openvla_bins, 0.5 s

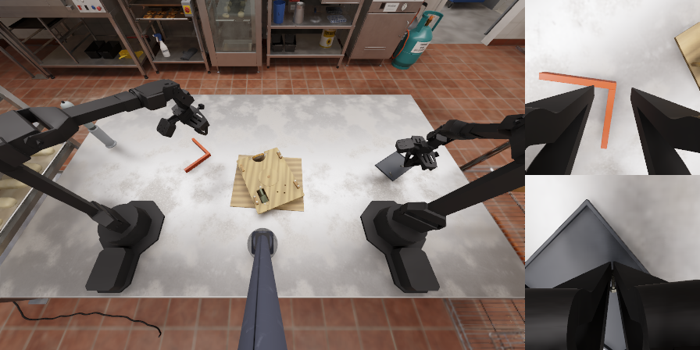R 617 -42 754, -1 50 86, -9 86 -50, 2. L -237 -170 687, 11 38 92, 77 55 -32, 30. Head 0 60. Camera 1412, 0 -50 -87

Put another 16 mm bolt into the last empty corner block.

92 82 120 145 107 128 0 128 128 128 128 128 128 115 128 128
